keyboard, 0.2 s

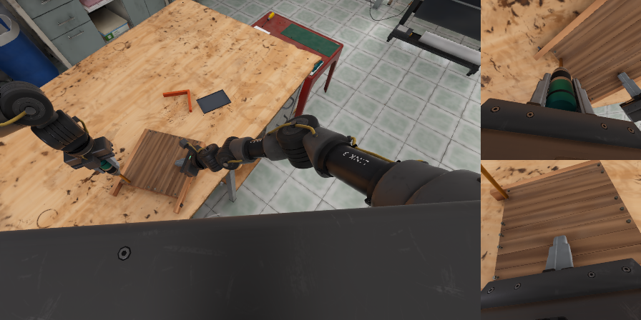R -246 747 351, -75 63 20, 26 0 97, 0. L -431 617 276, 0 100 -1, 91 1 40, 35. Base. Camera 795, 0 90 44, 100 0 0

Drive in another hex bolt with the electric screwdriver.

L> f1 x15
